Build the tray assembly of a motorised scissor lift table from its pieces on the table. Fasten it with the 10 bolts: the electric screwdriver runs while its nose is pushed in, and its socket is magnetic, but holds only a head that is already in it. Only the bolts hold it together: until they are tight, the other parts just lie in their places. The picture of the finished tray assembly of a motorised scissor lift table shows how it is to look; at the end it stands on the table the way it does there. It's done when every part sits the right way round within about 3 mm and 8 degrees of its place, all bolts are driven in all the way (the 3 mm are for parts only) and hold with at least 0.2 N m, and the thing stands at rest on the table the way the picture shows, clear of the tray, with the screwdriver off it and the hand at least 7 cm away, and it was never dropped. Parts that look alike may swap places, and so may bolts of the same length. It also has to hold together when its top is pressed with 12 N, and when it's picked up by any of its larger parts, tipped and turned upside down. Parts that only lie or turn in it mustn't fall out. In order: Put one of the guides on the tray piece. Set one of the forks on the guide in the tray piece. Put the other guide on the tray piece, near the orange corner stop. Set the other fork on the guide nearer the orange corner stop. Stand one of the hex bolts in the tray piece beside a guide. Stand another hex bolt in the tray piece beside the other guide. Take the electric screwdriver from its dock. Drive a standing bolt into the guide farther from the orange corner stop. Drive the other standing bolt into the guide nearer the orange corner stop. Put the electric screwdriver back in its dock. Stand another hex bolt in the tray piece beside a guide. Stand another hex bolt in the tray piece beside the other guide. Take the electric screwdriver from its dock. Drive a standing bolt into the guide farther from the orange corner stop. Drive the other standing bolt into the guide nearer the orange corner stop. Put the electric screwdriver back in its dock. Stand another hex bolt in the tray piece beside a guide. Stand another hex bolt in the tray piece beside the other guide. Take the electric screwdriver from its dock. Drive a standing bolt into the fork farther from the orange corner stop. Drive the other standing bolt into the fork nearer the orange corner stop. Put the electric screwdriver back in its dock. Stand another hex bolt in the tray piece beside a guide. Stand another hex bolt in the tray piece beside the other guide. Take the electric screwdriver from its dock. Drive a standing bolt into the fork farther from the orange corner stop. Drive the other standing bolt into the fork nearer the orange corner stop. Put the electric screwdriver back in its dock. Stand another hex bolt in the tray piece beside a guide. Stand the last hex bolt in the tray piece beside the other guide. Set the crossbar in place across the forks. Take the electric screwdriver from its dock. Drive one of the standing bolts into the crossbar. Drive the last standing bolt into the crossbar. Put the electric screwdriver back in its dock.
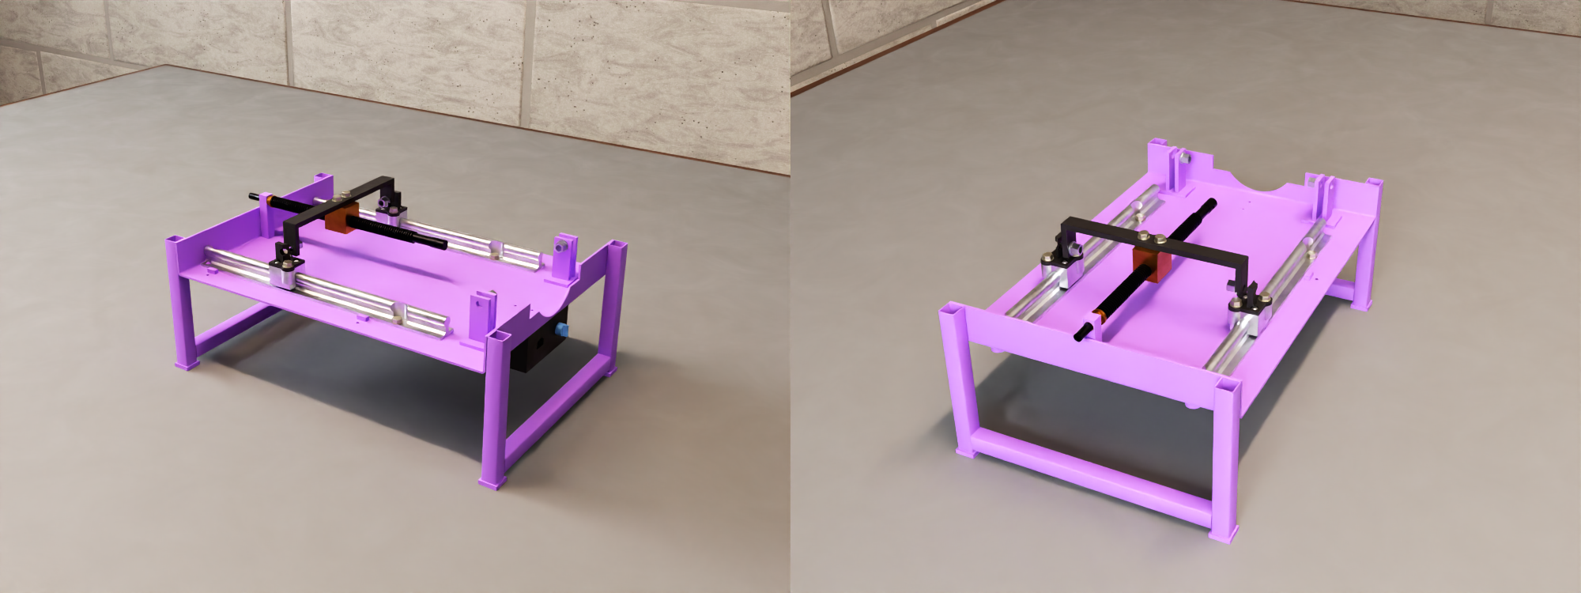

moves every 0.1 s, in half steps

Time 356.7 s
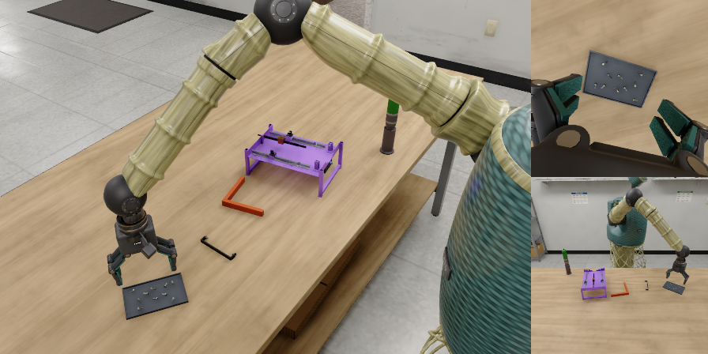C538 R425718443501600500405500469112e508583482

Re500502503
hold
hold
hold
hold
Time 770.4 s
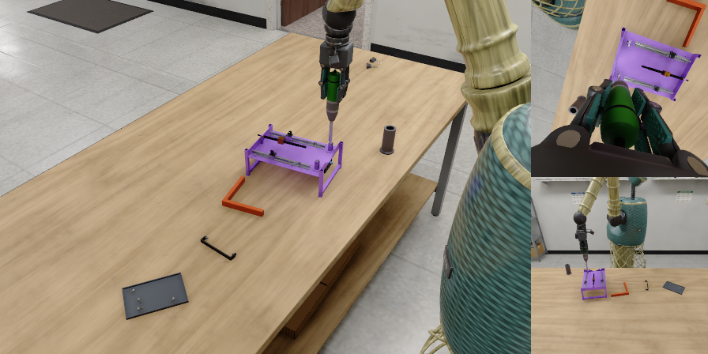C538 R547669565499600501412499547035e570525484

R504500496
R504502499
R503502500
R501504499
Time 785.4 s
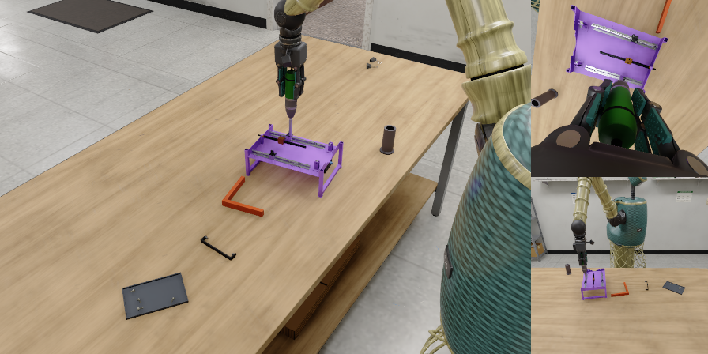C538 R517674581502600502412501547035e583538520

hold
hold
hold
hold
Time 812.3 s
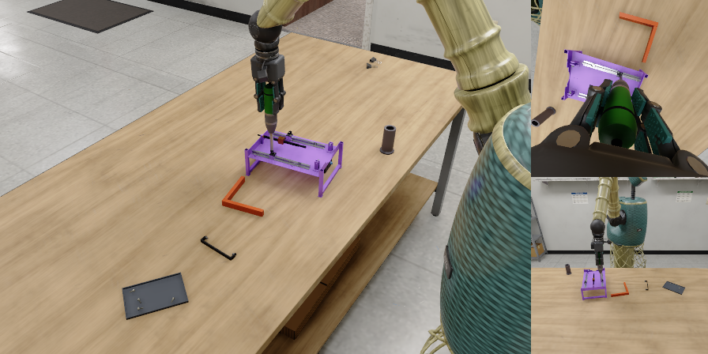C538 R501674558503600502412502547035e559534494

R501506499
hold
R500506500
hold
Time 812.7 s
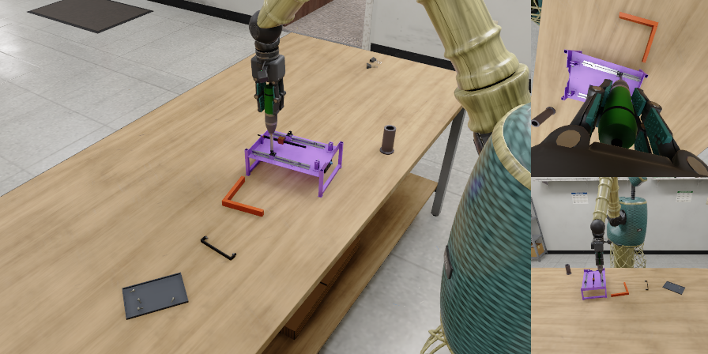C538 R501674558503600502412502547035e559534494

hold
hold
hold
hold
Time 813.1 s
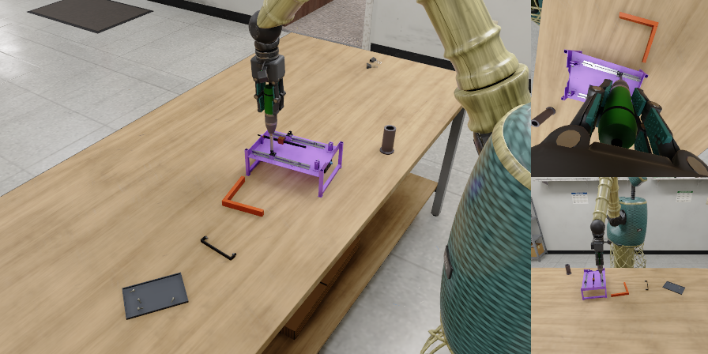C538 R501674558503600502412502547035e559534494

R500506500
hold
hold
hold
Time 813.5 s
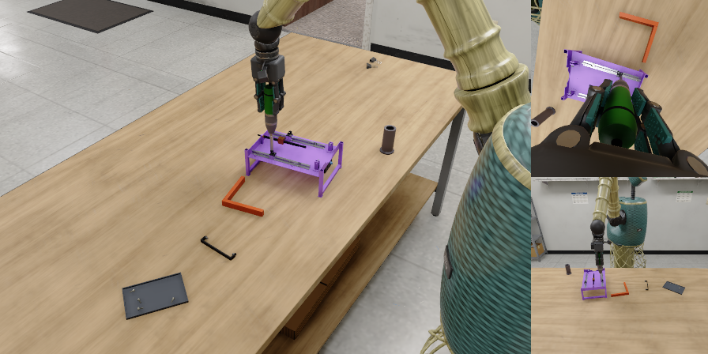C538 R501674558503600502412502547035e559534494

hold
hold
hold
hold
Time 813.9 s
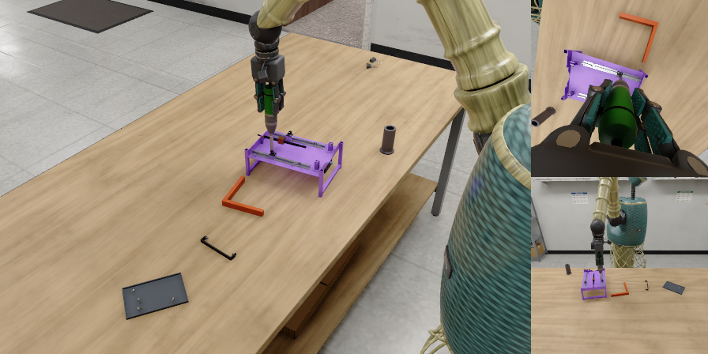C538 R501674558503600502412502547035e558534494

hold
hold
hold
hold
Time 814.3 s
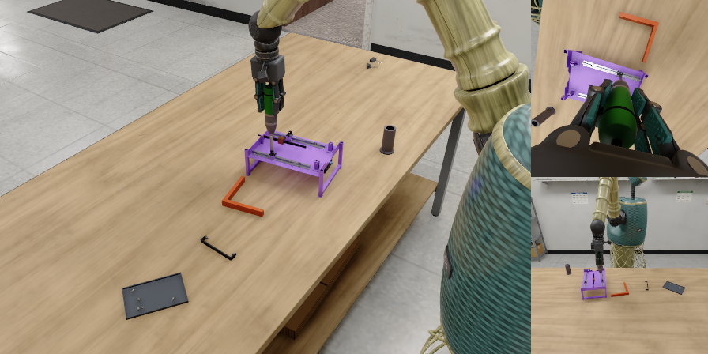C538 R501674558503600502412502547035e558534494

hold
hold
hold
hold
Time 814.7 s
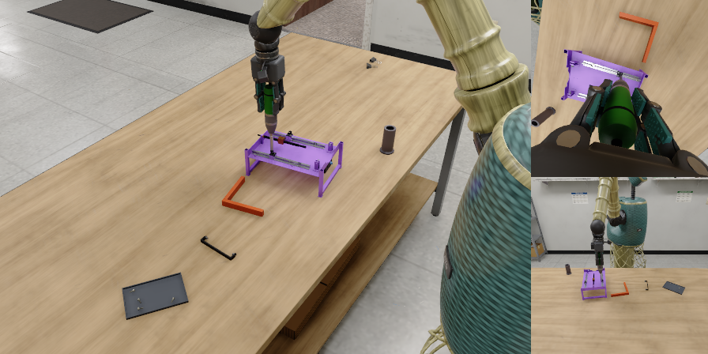C538 R501674558503600502412502547035e558534494

hold
hold
hold
hold
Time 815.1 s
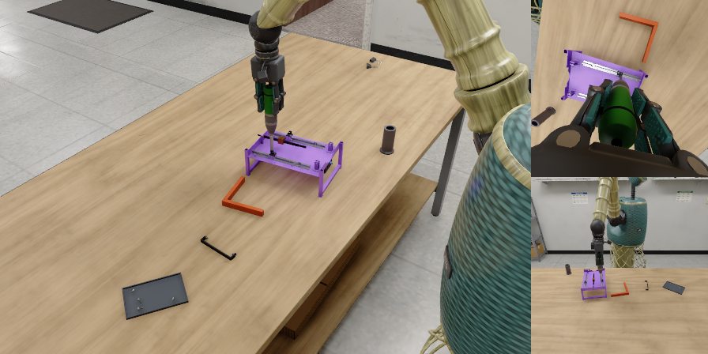C538 R501674558503600502412502547035e558534494

hold
hold
hold
hold
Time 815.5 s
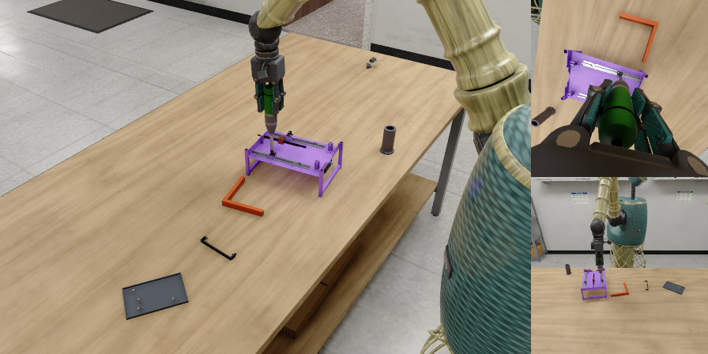C538 R501674558503600502412502547035e558534494

hold
hold
hold
hold
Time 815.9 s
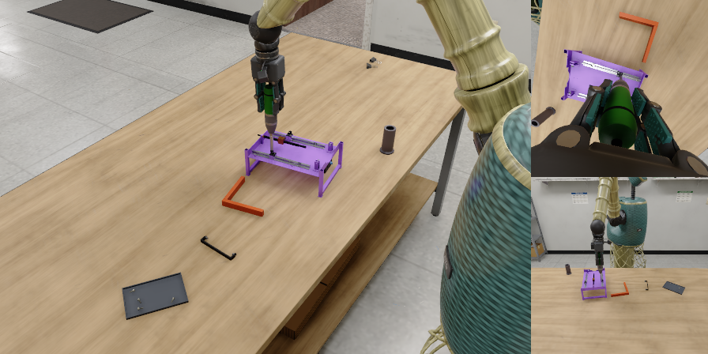C538 R501674558503600502412502547035e558534494

hold
hold
hold
hold
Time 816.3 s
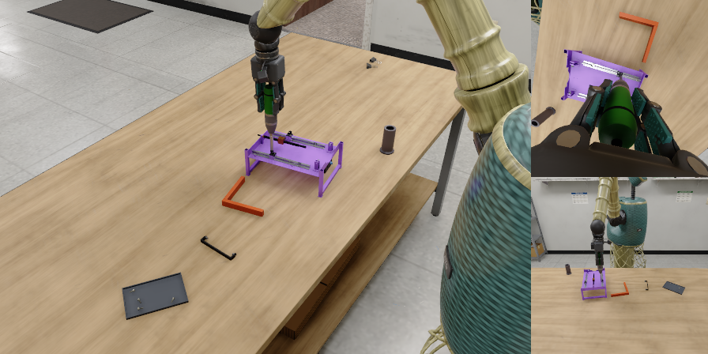C538 R501674558503600502412502547035e558534494

hold
hold
hold
hold
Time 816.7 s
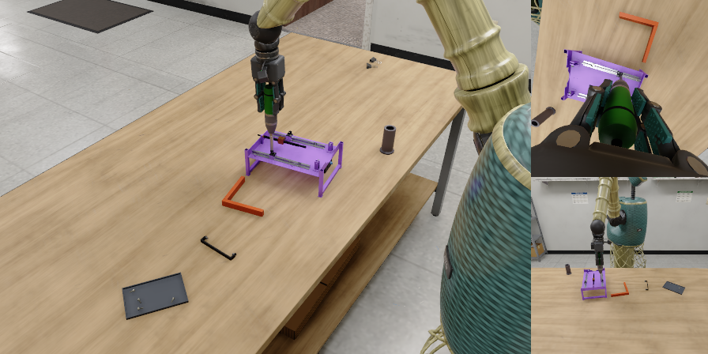C538 R501674558503600502412502547035e558534494

hold
hold
hold
hold
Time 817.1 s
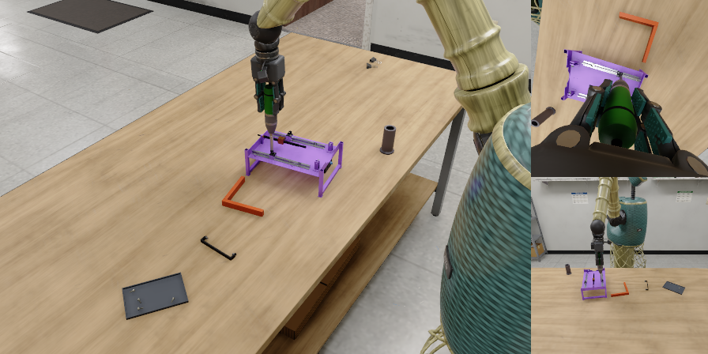C538 R501674558503600502412502547035e558534494

hold
hold
hold
hold
